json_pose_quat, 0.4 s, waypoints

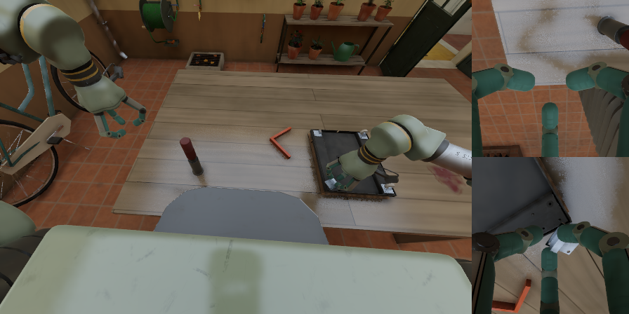R 349 -338 849, -2 5 -100, -48 88 6, 18, tips 0 -17 145, 16 8 145, -15 7 145. L 391 342 1023, 0 0 -100, 46 -89 0, 34, tips 0 25 133, 21 -13 132, -22 -13 132. Base. Camera 94 5 1367, 53 4 -85, 7 -100 0
{"right": {"position": [0.349, -0.338, 0.849], "rotation": [0.004, 0.248, -0.968, -0.028], "gripper": 0.018, "thumb": [0.000, -0.017, 0.145], "index": [0.016, 0.008, 0.145], "middle": [-0.015, 0.007, 0.145]}, "left": {"position": [0.391, 0.342, 1.023], "rotation": [0.002, 0.971, 0.238, -0.002], "gripper": 0.034, "thumb": [0.000, 0.025, 0.133], "index": [0.021, -0.013, 0.132], "middle": [-0.022, -0.013, 0.132]}, "base": [0.000, 0.000, 0.000]}

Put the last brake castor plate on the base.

{"right": {"position": [0.352, -0.363, 0.838], "rotation": [0.013, 0.013, -0.999, -0.029], "gripper": 0.015, "index": [0.013, 0.008, 0.144], "middle": [-0.012, 0.007, 0.144]}, "left": {"position": [0.392, 0.342, 1.022], "rotation": [-0.001, 0.971, 0.238, -0.005]}, "base": [0.000, 0.001, 0.000]}
